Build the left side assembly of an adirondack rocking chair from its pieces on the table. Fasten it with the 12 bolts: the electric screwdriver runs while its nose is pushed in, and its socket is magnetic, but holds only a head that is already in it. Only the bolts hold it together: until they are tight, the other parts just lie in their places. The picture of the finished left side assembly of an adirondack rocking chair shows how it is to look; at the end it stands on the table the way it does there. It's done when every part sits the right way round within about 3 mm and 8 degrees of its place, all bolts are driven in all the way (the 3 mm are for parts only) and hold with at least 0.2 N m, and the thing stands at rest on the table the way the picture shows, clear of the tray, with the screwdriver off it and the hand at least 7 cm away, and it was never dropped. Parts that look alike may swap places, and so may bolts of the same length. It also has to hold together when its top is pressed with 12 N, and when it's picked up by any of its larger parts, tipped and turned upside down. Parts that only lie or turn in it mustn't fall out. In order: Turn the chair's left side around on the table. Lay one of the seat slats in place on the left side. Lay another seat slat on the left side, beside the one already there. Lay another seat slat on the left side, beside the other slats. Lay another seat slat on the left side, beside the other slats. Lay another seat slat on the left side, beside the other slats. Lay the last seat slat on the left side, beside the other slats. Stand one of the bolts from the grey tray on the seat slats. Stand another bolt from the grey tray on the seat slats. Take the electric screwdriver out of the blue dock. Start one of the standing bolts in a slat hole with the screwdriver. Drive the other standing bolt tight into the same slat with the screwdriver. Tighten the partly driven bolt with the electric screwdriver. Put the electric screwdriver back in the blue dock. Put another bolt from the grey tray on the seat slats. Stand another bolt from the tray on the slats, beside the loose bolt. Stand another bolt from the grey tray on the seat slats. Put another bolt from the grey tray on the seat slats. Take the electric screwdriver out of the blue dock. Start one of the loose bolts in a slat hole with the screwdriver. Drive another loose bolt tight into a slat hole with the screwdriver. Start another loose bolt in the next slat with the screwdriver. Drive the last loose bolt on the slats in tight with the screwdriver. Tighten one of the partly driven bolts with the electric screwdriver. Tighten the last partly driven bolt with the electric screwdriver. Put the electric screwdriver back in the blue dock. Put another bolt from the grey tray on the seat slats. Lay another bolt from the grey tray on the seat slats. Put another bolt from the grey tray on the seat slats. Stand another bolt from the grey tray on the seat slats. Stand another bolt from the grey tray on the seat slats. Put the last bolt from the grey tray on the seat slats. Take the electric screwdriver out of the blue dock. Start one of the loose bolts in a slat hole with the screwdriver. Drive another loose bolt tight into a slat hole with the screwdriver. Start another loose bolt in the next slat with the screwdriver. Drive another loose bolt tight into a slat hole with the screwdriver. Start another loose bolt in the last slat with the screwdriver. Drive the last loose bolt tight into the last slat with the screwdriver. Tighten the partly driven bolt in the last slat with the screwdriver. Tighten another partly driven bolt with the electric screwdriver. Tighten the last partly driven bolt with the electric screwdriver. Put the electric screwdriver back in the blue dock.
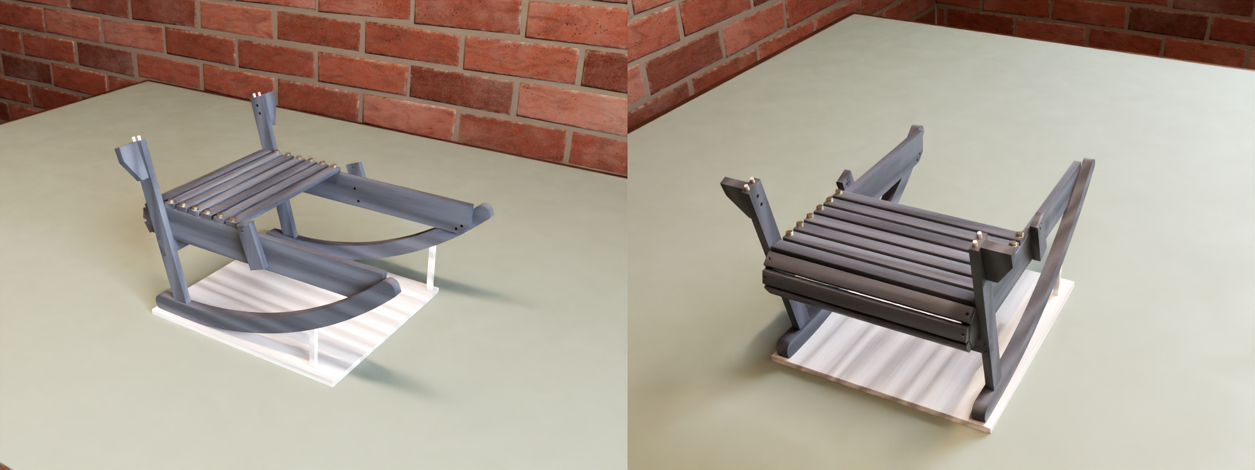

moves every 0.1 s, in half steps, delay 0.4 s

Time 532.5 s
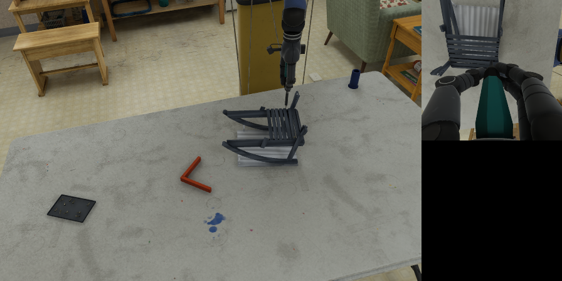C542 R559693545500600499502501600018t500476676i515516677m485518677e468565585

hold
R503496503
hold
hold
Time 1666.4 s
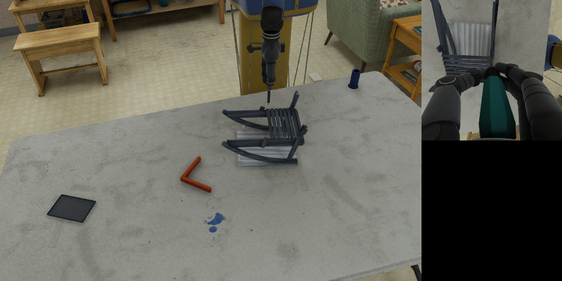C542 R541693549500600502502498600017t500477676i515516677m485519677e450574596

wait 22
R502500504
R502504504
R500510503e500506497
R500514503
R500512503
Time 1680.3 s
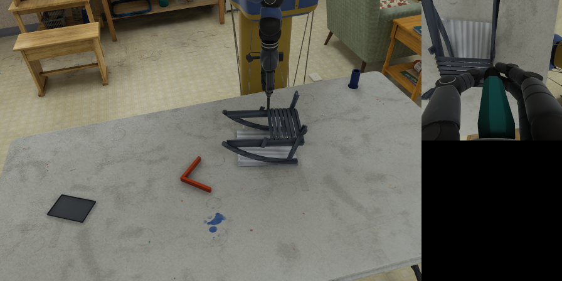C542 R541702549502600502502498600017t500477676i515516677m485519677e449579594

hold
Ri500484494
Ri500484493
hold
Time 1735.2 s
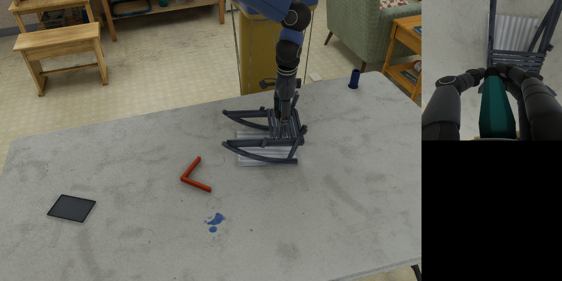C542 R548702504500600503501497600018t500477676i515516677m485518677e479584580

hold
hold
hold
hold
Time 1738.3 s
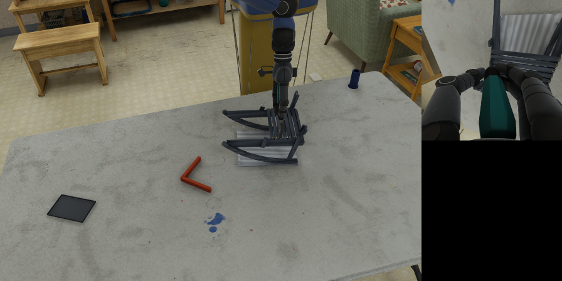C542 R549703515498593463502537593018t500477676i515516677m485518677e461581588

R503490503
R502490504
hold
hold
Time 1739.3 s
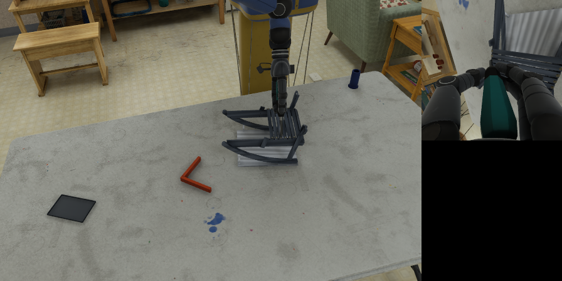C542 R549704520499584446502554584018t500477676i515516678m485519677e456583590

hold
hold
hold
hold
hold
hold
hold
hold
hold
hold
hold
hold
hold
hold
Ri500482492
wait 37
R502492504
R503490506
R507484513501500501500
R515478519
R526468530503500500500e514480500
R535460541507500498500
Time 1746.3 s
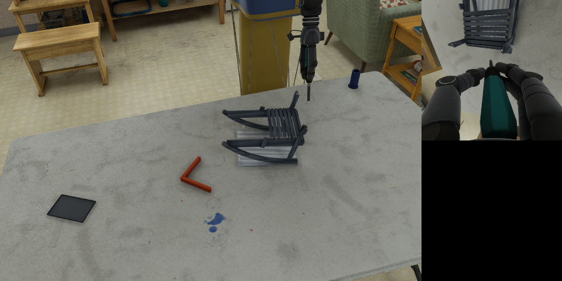C542 R581690554500593462502538593018t500477676i515516678m485519677e481568585

R574494579514500500500
R574494579513500498500
R573496580511500500500e571506498
R574496581513500501500
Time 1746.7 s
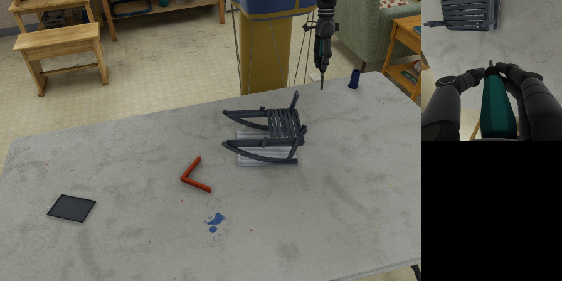C542 R596690569500595469502531595018t500477676i515516678m485519677e500561584

R577496581514500500500
R576498583513500498500e571512504
R572500581511500500500
R572502579511500500500
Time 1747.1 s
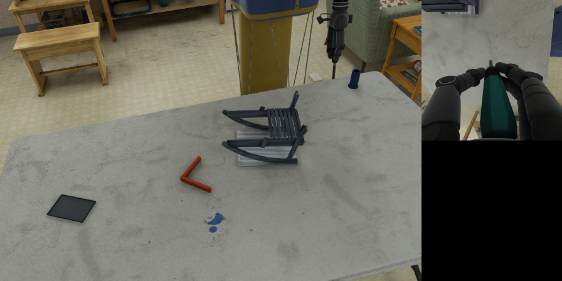C542 R614690588500598478502522598018t500477676i515516678m485519677e517560584

R569508576513500498500
R567516575513500498500e565530504
R564526572511500500500
R561532566511500500500
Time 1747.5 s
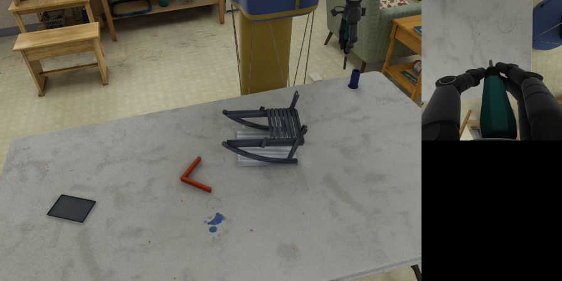C542 R630690606500599487502513599018t500477676i515516678m485519677e535562585

R553534561510500498500
R542530548508500497500
R531522535507500498500
R520512522
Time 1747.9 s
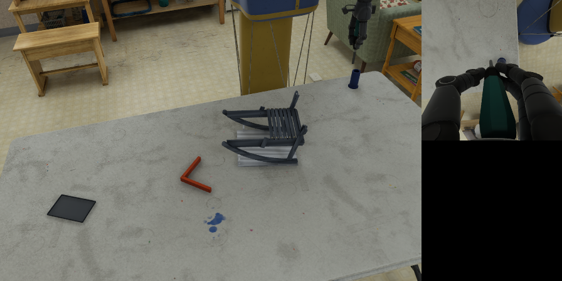C542 R643694619500600495502505600018t500477676i515516678m485519677e551567586

R512504514
R504500507
hold
hold
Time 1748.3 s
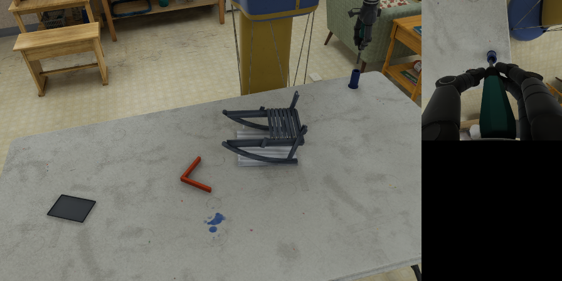C542 R653702630501600502503498600018t500477676i515516678m485519677e561576586

hold
hold
hold
hold
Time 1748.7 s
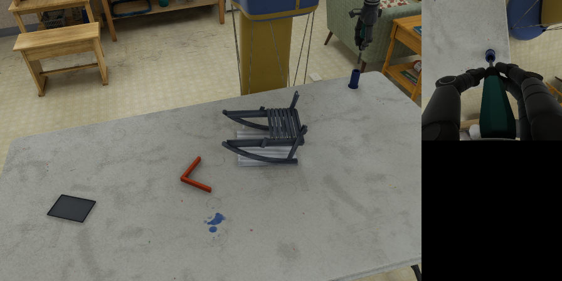C542 R654702631501600502503498600018t500477676i515516678m485519677e563577586

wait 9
R500500503e500500500
R501506501
R500516500501498501500
R499528501
R500536503501500499500
R502544504
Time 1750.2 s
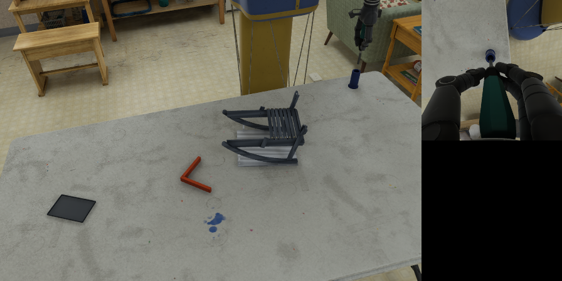C542 R654703631501600502503498600018t500477676i515516678m485519677e563577586

R500548503e511534494
R501550501500500500500
R501546501
R500542503
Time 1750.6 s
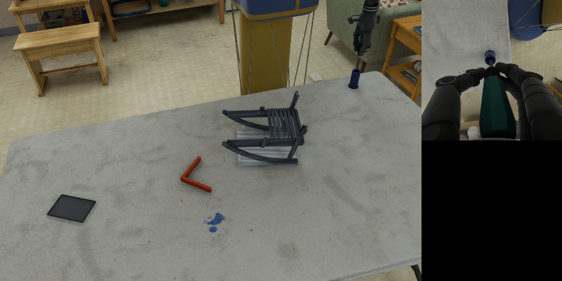C542 R654710631501600503502497600018t500477676i515516678m485519677e563582585

R500532503
R499522501
R499518501
R500518503
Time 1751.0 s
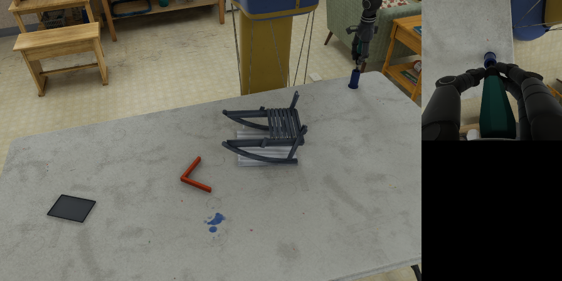C542 R654722631501600503502497600018t500477676i515516677m485519677e566589584

R501518501
R501514501e504508501
R500510503
R500504503
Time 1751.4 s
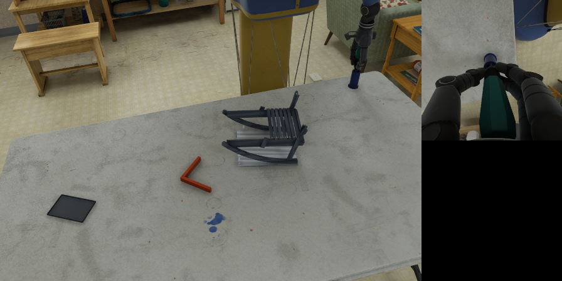C542 R654728631501600503502497600018t500477676i515516678m485519677e567594583

R500500503m500485494
hold
hold
hold
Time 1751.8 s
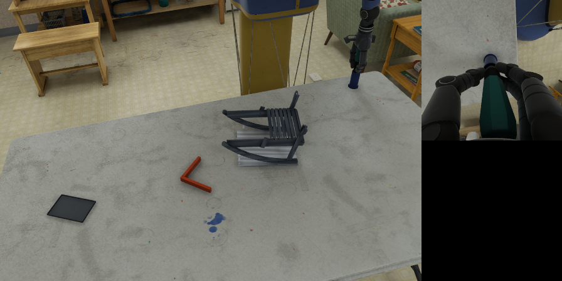C542 R654732630501600503502497600018t500477676i515516677m485518677e568596583

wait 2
R499500504t500514495i500488496m500490497
Rt500503499i500497499m500498499
Rt500499500i500501500m500501500
Rt500498500i500503500m500503500
Rt500498500i500504500m500504500
Rt500496500i500507500m500505500
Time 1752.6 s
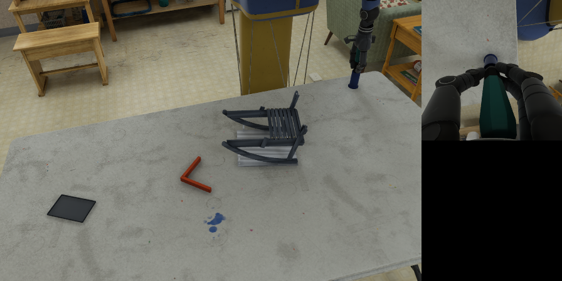C542 R654732630501600503502497600018t500476676i515516678m485519677e568597583

Rt500486499i500517500m500515500
R501498501t500478499i500524500m500521500
Rt500484500i500521500m500519501
hold
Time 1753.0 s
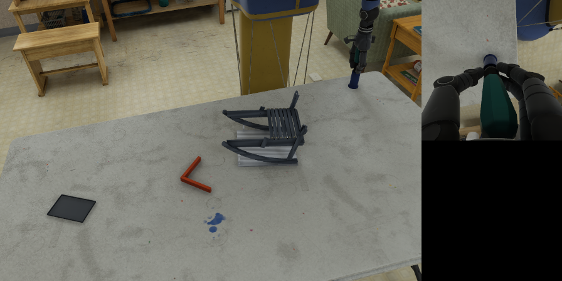C542 R654732631501600503502497600025t500473677i515519678m485522677e568597583

Rt500499500i500505500
hold
hold
hold
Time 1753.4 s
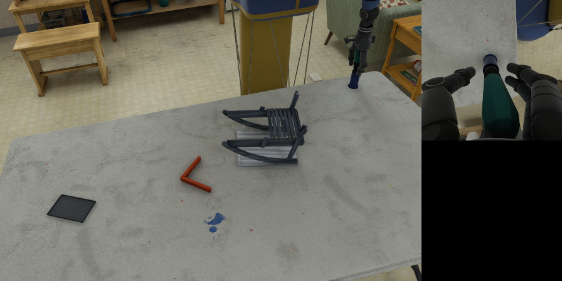C542 R654732630501600503502497600067t500453676i515543678m485543678e568597583

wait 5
R501496501
R501492501
R501484501
R501476501
R500462503
R500450503
R500438503
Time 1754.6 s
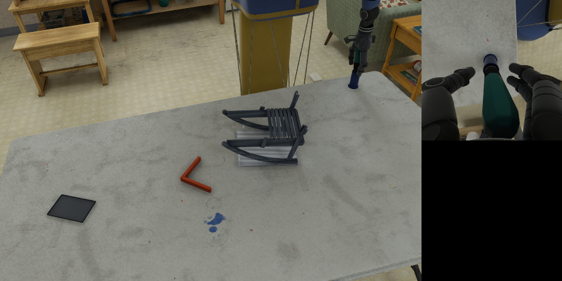C542 R654731630501600503502497600070t500453676i515545678m485545678e568597583

R501428501e487450507
R501422501
R501420501
R501428501
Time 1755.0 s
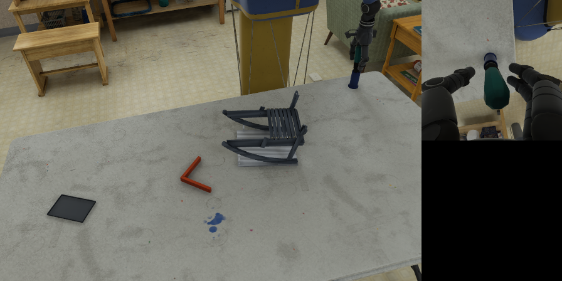C542 R654724630501600503502497600070t500453676i515545678m485545678e566592583

R501442501
R503458503
R500472503
R500484503
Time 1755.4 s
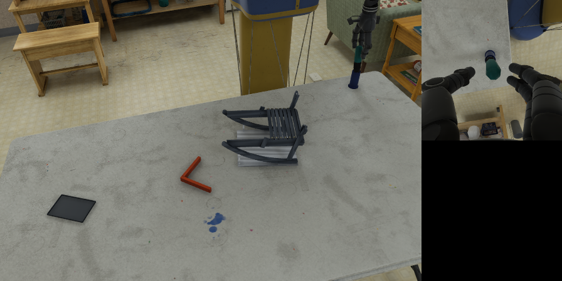C542 R654710631501600503502497600070t500453676i515545678m485545678e563580585

hold
hold
hold
hold
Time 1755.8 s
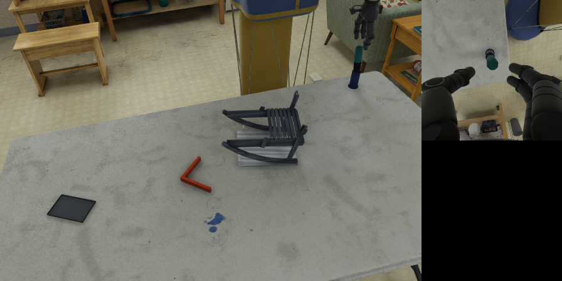C542 R654698630501600503502497600070t500453676i515545678m485545678e560574586

hold
hold
hold
hold
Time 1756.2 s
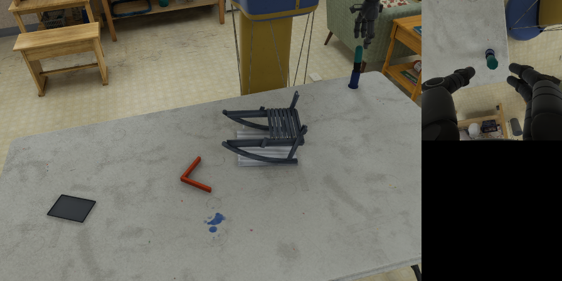C542 R654697630501600503502497600070t500453676i515545678m485545678e560574586

hold
hold
hold
hold
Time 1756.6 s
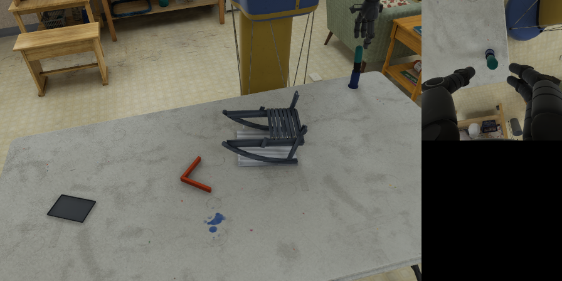C542 R654697630501600503502497600070t500453676i515545678m485545678e560574586

done
